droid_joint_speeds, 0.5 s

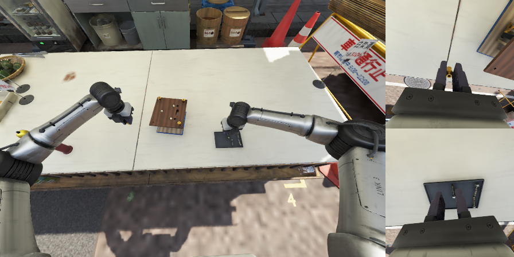R joints 79 42 -101 101 74 -71 58, 516 -203 58, 7 1 -100, 9 -100 0, 25. L joints 68 49 -72 95 76 -93 43, 550 296 140, 0 0 -100, 1 -100 0, 16. Torso joints 299. Base. Head -2 63. Camera 223 -3 668, 45 -2 -89, -4 -100 0

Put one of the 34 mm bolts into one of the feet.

[-0.04, 0.00, -0.04, -0.04, -0.03, 0.07, -0.02, 0.73, 0.07, -0.37, -0.03, -0.04, -0.04, -0.11, 0.31, 0.89, 0.001, 0.000, 0.000, 0.000, 0.00, 0.00]
